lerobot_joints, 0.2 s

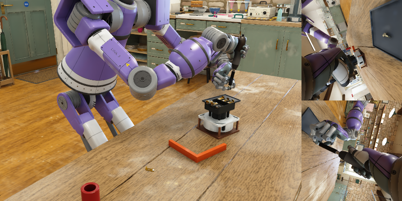R joints 80 4 -49 94 63 -50 -87, 544 211 993, 72 54 -43, -57 82 7, 0, tips 64 97 79, 21 34 79, 6 30 68, -11 29 66. L joints 29 52 -8 105 120 -55 -156, 482 195 859, 81 -49 -32, 52 85 3, 0, tips 18 -40 106, 19 -53 107, 7 -45 63, -11 -43 56. Torso joints 380. Base. Camera 883 -948 1254, -53 77 -36, 82 57 0
{"right_j1.pos": 79.9, "right_j2.pos": 4.3, "right_j3.pos": -49.0, "right_j4.pos": 93.9, "right_j5.pos": 63.1, "right_j6.pos": -50.1, "right_j7.pos": -86.9, "right_grip.pos": 0, "right_thumb_x.pos": 63.8, "right_thumb_y.pos": 96.7, "right_thumb_z.pos": 78.6, "right_index_x.pos": 20.9, "right_index_y.pos": 34.5, "right_index_z.pos": 78.8, "right_middle_x.pos": 6.0, "right_middle_y.pos": 29.6, "right_middle_z.pos": 68.0, "right_ring_x.pos": -11.3, "right_ring_y.pos": 29.4, "right_ring_z.pos": 66.2, "left_j1.pos": 28.7, "left_j2.pos": 52.2, "left_j3.pos": -8.0, "left_j4.pos": 105.1, "left_j5.pos": 120.2, "left_j6.pos": -55.4, "left_j7.pos": -156.4, "left_grip.pos": 0, "left_thumb_x.pos": 18.3, "left_thumb_y.pos": -40.5, "left_thumb_z.pos": 105.7, "left_index_x.pos": 19.1, "left_index_y.pos": -53.2, "left_index_z.pos": 107.1, "left_middle_x.pos": 6.7, "left_middle_y.pos": -44.7, "left_middle_z.pos": 62.7, "left_ring_x.pos": -10.6, "left_ring_y.pos": -43.4, "left_ring_z.pos": 55.6, "t1.pos": 380.5, "forward.pos": 0.0, "left.pos": 0.0, "turn_left.pos": 0.0}

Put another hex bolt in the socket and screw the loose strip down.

{"right_j1.pos": 80.0, "right_j2.pos": 4.3, "right_j3.pos": -49.0, "right_j4.pos": 94.0, "right_j5.pos": 63.1, "right_j6.pos": -50.3, "right_j7.pos": -86.6, "right_grip.pos": 0, "right_thumb_x.pos": 64.0, "right_thumb_y.pos": 95.7, "right_thumb_z.pos": 79.6, "right_index_x.pos": 21.0, "right_index_y.pos": 34.3, "right_index_z.pos": 75.8, "right_middle_x.pos": 5.7, "right_middle_y.pos": 31.7, "right_middle_z.pos": 65.1, "right_ring_x.pos": -11.3, "right_ring_y.pos": 31.5, "right_ring_z.pos": 61.6, "left_j1.pos": 28.7, "left_j2.pos": 52.1, "left_j3.pos": -7.8, "left_j4.pos": 105.2, "left_j5.pos": 120.3, "left_j6.pos": -55.6, "left_j7.pos": -156.7, "left_grip.pos": 0, "left_thumb_x.pos": 22.1, "left_thumb_y.pos": -58.6, "left_thumb_z.pos": 93.5, "left_index_x.pos": 23.1, "left_index_y.pos": -36.2, "left_index_z.pos": 93.1, "left_middle_x.pos": 6.6, "left_middle_y.pos": -44.7, "left_middle_z.pos": 62.7, "left_ring_x.pos": -10.5, "left_ring_y.pos": -43.4, "left_ring_z.pos": 55.5, "t1.pos": 380.5, "forward.pos": 0.0, "left.pos": 0.0, "turn_left.pos": 0.0}
